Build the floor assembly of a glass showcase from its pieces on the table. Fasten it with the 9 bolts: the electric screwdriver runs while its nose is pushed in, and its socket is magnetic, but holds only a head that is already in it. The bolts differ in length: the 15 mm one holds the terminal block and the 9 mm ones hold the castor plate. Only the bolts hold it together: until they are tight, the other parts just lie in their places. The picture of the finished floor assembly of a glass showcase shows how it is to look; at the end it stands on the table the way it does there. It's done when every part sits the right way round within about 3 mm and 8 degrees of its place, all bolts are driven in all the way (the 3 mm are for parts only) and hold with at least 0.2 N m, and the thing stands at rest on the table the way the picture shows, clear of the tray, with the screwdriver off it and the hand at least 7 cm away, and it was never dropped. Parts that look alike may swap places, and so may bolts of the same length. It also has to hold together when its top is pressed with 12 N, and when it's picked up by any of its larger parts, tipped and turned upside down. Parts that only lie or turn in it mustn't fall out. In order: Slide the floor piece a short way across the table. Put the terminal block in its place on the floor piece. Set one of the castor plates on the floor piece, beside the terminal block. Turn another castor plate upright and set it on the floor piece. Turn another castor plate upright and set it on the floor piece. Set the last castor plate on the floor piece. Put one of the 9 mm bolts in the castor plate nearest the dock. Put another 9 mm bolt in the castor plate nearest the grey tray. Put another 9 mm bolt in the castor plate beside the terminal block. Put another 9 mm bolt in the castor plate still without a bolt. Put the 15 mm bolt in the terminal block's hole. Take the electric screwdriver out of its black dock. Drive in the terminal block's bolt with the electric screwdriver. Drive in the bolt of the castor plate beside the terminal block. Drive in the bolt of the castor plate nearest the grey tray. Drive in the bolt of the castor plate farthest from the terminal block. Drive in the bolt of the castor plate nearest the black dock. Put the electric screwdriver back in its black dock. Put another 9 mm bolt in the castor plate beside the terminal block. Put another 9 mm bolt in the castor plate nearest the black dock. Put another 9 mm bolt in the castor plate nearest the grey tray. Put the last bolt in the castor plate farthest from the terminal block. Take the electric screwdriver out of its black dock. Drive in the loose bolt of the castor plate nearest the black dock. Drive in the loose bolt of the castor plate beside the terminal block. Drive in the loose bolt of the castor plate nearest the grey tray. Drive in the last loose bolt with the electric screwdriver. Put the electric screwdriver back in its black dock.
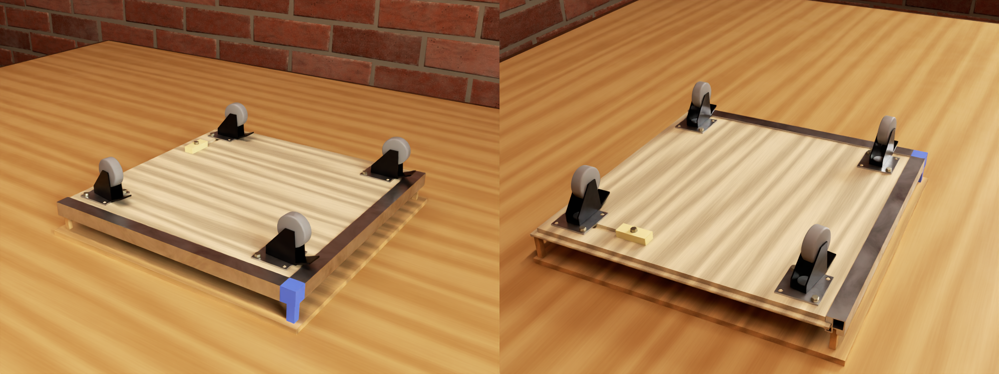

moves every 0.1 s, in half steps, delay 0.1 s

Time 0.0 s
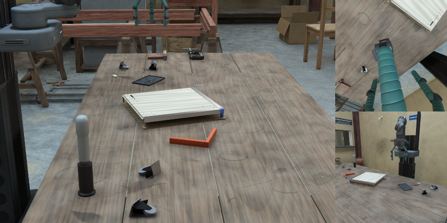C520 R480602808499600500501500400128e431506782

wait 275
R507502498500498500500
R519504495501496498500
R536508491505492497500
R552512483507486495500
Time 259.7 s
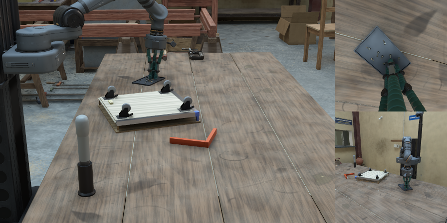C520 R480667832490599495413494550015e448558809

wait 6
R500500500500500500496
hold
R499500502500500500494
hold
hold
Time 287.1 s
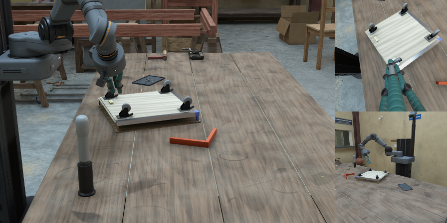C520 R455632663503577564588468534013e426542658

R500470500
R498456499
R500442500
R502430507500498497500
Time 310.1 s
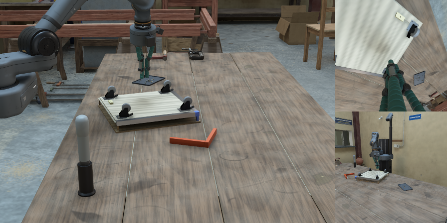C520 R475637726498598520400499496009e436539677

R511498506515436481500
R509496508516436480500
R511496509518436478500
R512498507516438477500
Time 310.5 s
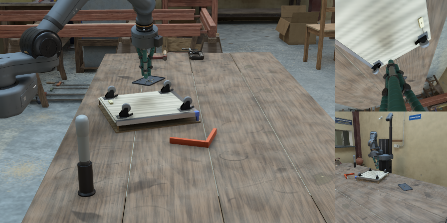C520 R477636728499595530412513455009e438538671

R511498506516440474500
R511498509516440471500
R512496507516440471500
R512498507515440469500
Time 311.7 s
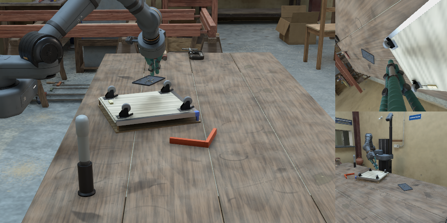C520 R485635733502578563549554432009e446544655

R510498510514452455500
R511498509514452452500
R509498508515454450500
R509498508515456450500
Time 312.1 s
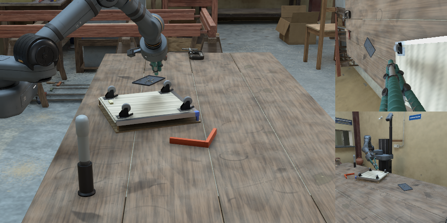C520 R488635736503569572586535462009e448551650

R511498509513456449500
R512500510515458447500
R514502509515462447500
R511504506513464449500
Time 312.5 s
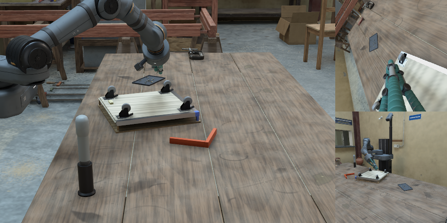C520 R490634738503560580600500496009e449560645

R508514506511470455500
R508526506510476462500
R503540505507484472500
R503552503504490483500
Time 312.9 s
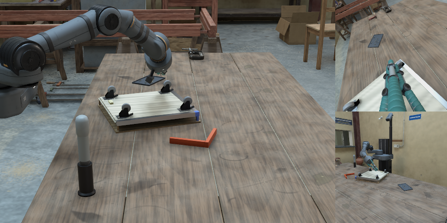C520 R492637739503552586592465517009e449572642

R502554501502496491500
R501552498e500554497
R501540498
R501528498
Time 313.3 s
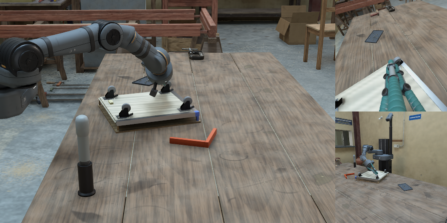C520 R492649739503550587588457521009e450584642

R501516498
R500510500
R500504500
R500502500
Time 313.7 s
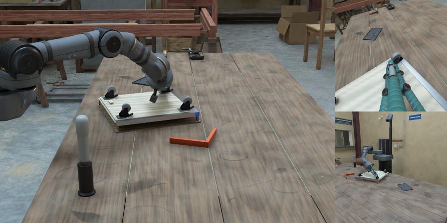C520 R493653739504550587588457521009e450588642

hold
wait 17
R497502503
R495506503
R495508503e494516498
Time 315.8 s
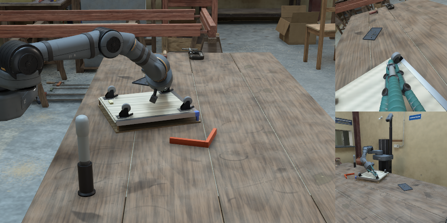C520 R492654739504550587588458520009e450588642

R499506502
R500504500
R502502501
hold
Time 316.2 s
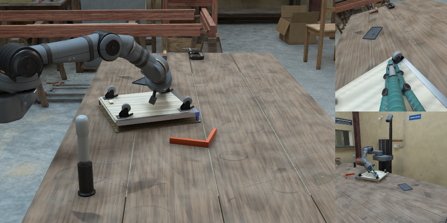C520 R492655740504550587588458521009e449590642

R502502501
hold
hold
R499502502
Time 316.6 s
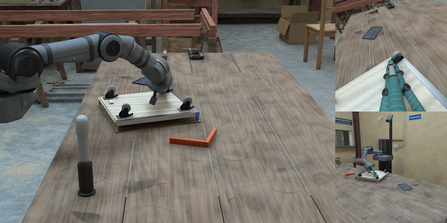C520 R492656740504550587588458520009e449591642

hold
R500500503
R500500503
hold
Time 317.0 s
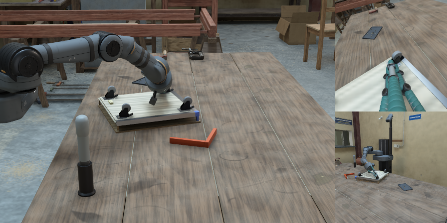C520 R492656740504550587588458521009e449591642

hold
R500502500
R500504500
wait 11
R500502500
R500498500
R500496500
R500492500
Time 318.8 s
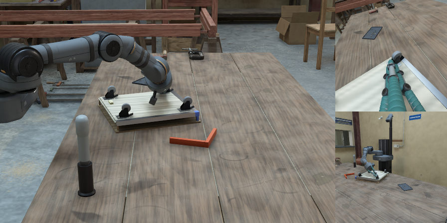C520 R492656740504550587588458520009e449591642

hold
hold
hold
hold
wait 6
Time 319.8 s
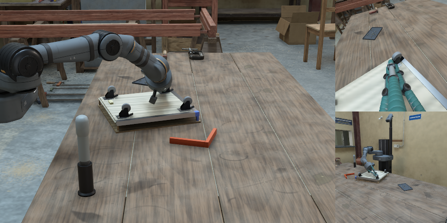C520 R492655740504550587588458521009e449590642

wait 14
R500502500
hold
R500502500
R498502499
R498504499
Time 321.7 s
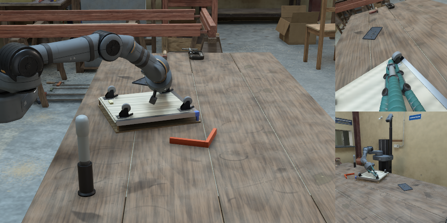C520 R492655740504550587588458521009e449591642

R500504500
hold
R500502500
R499502502
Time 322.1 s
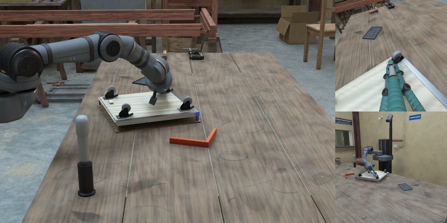C520 R492656740504550587588458520009e449591642

hold
hold
hold
R500502503
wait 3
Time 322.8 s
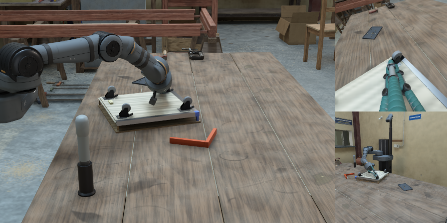C520 R492656740504550587588458521009e449591642

R499504502
hold
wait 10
R500502503500500500504
hold
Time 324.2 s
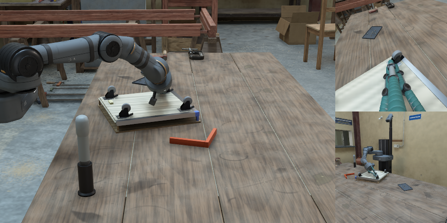C520 R492656740504550587588458520009e449591642

R500502500
R497502497
R494502498
hold
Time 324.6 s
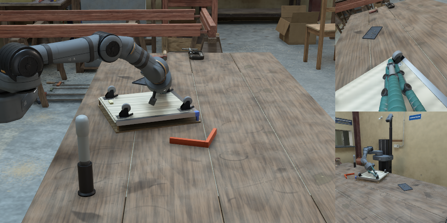C520 R491656740504550587588457520013e449592642

R497500497
R498498496
R499494494
R499492494
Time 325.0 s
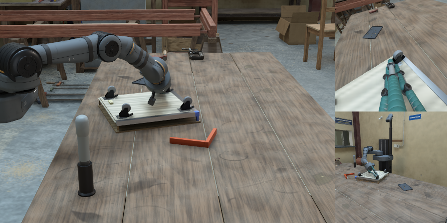C520 R491656740504550587588457520013e448591642

R501488493
R502482491
R502474491
R504466493494500501500
